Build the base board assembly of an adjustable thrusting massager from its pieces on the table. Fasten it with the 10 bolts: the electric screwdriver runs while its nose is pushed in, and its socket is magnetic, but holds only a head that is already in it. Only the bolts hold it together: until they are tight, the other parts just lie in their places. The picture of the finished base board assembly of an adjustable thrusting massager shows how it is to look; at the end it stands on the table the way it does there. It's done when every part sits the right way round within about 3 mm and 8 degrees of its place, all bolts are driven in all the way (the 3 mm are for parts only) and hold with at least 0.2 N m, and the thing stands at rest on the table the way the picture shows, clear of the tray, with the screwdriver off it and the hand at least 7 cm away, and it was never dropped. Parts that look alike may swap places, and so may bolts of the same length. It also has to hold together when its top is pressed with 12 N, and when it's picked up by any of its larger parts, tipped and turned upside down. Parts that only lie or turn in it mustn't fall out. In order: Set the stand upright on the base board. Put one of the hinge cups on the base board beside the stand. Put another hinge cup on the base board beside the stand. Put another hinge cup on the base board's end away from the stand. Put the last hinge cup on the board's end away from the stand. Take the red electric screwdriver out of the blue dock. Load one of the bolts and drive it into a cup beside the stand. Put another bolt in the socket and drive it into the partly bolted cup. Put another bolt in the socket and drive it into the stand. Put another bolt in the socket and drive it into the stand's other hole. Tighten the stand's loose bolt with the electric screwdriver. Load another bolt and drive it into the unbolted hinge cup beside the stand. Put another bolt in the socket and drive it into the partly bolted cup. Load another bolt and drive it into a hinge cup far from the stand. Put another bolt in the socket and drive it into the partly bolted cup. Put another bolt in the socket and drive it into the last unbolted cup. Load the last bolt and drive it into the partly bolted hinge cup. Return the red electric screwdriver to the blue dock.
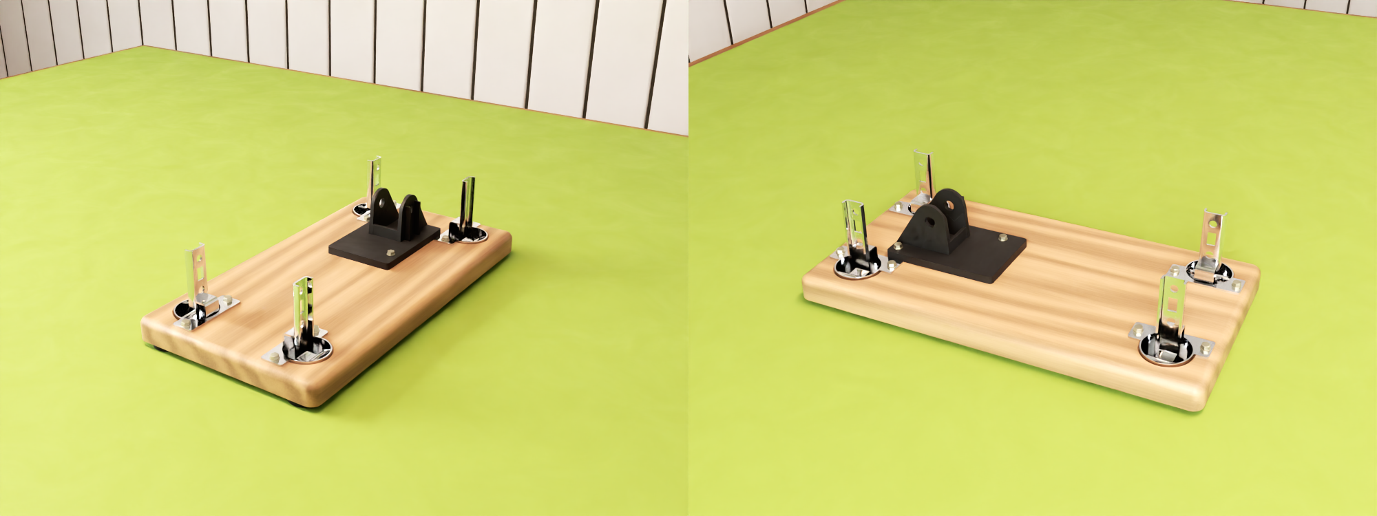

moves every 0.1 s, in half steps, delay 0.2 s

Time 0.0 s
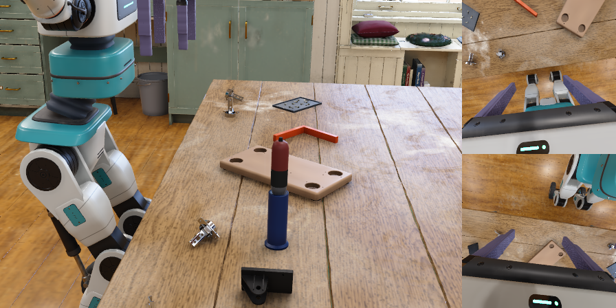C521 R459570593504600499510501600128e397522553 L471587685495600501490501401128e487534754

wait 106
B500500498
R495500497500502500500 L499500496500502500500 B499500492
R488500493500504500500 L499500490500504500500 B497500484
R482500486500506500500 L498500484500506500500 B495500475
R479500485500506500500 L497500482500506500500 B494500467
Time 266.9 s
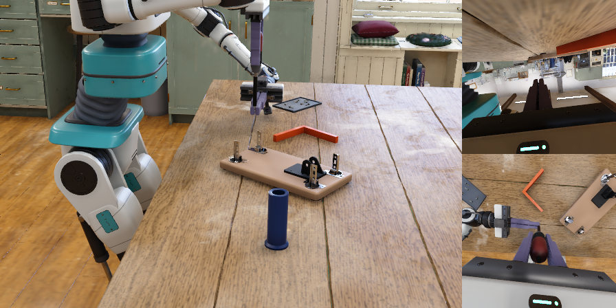C521 R517596676497600501482501402033e503539602 L516633675481504402598500481003e481588782

hold
R500506500499500498500
hold
R500498500500500500500 L500500500500500500500
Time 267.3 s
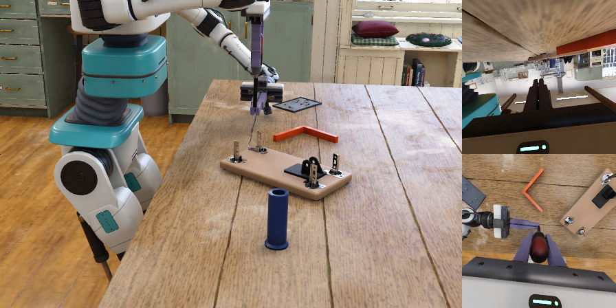C521 R517597676497600502482501402033e503539601 L516633675481505402598500481003e481587782

hold
hold
hold
hold
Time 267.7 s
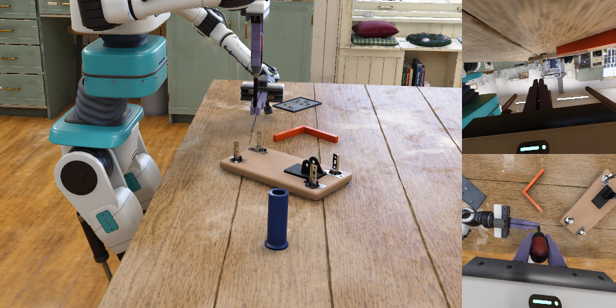C521 R517597676497600502482501402033e503539601 L516633675481505402598500480003e481587782

L500498500
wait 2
R500498500 L500496500498500501500
R500494500 L499496498496500501500
R500492500
R500492500 L498500501
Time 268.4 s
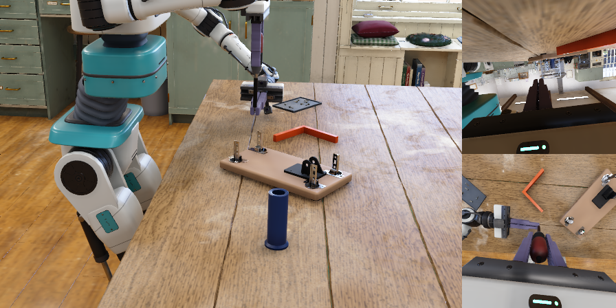C521 R517597676497600502482501402033e503539601 L516633675481505402598500481003e481587782

R498492501
hold
R500494500
hold
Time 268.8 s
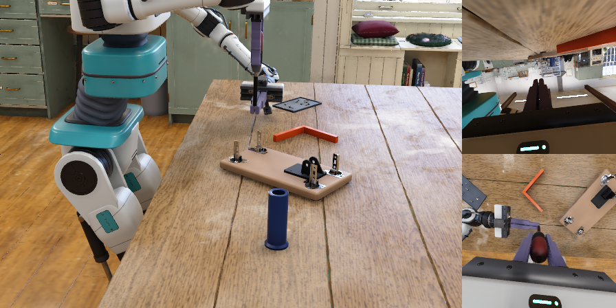C521 R517596676497600502482501402033e503538601 L516632674481503402598500481003e481588781

hold
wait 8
R500498500
R498502501 L500502500500500500515
L500504500500500500513
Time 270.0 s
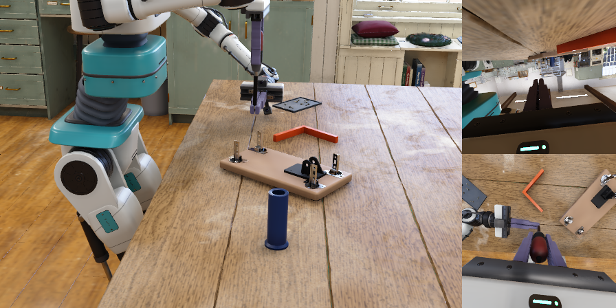C521 R517595676497600502482501402033e503538601 L516632674481503402598500481003e481588781

hold
hold
R500500500
hold
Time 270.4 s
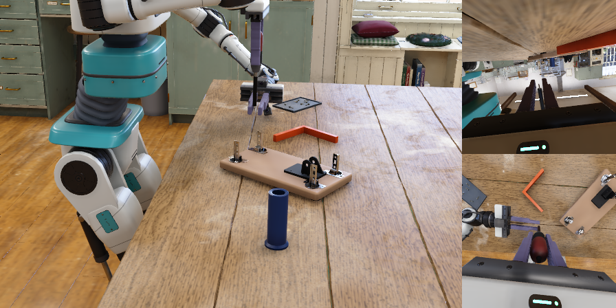C521 R517596676497600502482501402033e503538601 L516633674481503402598500481018e481588781

hold
hold
hold
hold
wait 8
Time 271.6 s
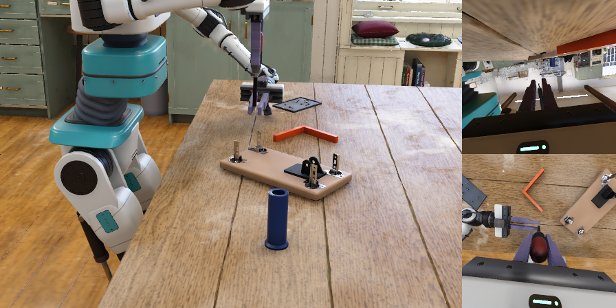C521 R517596676497600502482501402033e503539601 L516633674481503402598500481016e481588781

hold
hold
hold
hold
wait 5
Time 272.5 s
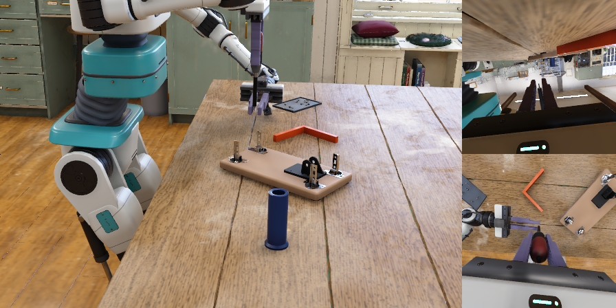C521 R517596676497600502482501402033e503539601 L516633674481503402598500481016e481588781

hold
hold
hold
hold
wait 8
